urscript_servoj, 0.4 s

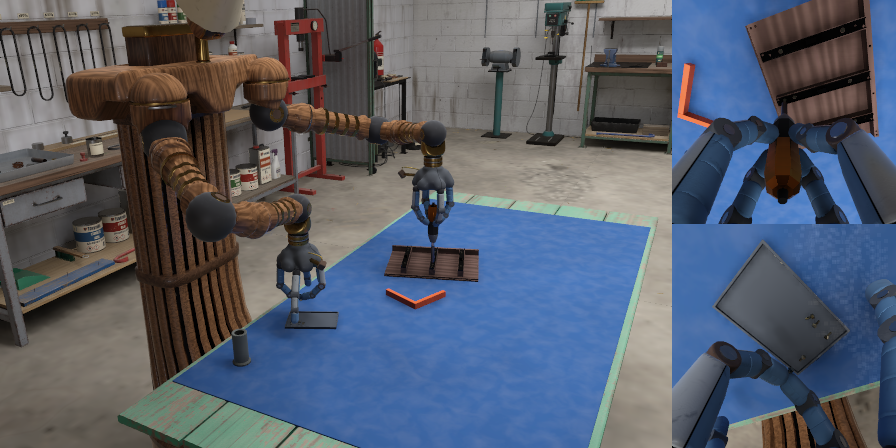R joints 39 80 -118 135 63 -78 -102, 404 -85 53, 0 0 -100, -92 -40 0, 0, tips 0 -8 161, 118 0 176, 0 8 162, -118 0 176. L joints 64 75 -85 110 77 -98 -1, 638 354 198, 3 -2 -100, -71 71 -3, 25, tips 0 21 179, 22 0 178, 0 -23 179, -22 0 179. Torso joints 318. Base. Camera 1338 -1448 866, -48 81 -33, 87 50 -3
servoj([0.6729, 1.4021, -2.0605, 2.3569, 1.0932, -1.3602, -1.7735]) # right
rq_move(255) # right
set_thumb([0.000, -0.008, 0.161]) # right
set_index([0.118, 0.000, 0.176]) # right
set_middle([0.000, 0.008, 0.162]) # right
set_ring([-0.118, 0.000, 0.176]) # right
servoj([1.1247, 1.3076, -1.4848, 1.9281, 1.3404, -1.7047, -0.0116]) # left
rq_move(223) # left
set_thumb([0.000, 0.021, 0.179]) # left
set_index([0.022, 0.000, 0.178]) # left
set_middle([0.000, -0.023, 0.179]) # left
set_ring([-0.022, 0.000, 0.179]) # left
set_torso([0.318])
set_base([0.000, 0.000, 0.0000])

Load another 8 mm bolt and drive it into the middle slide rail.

servoj([0.7277, 1.4152, -1.9519, 2.3800, 1.1866, -1.3836, -1.6480]) # right
set_thumb([0.000, -0.006, 0.161]) # right
set_middle([0.000, 0.003, 0.159]) # right
set_ring([-0.119, 0.000, 0.176]) # right
servoj([1.1247, 1.3086, -1.4831, 1.9296, 1.3416, -1.7057, -0.0103]) # left
rq_move(243) # left
set_thumb([0.003, -0.006, 0.162]) # left
set_index([-0.009, 0.002, 0.159]) # left
set_middle([0.000, 0.015, 0.153]) # left
set_ring([0.007, 0.000, 0.161]) # left
set_base([0.000, 0.000, 0.0002])
